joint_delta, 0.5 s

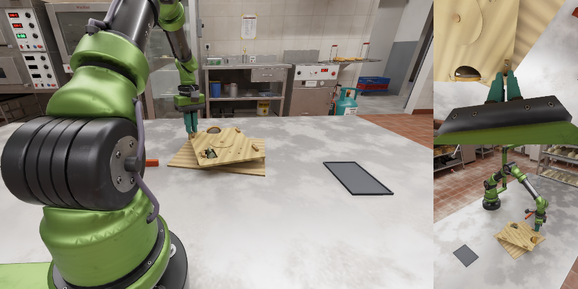R joints 8 44 4 79 -22 67 -49, 507 -50 58, 0 0 -100, -47 88 0, 11. Camera -174 -122 314, 90 -2 -43, -3 -100 -1

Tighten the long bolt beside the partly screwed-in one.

R557499594516423494118500
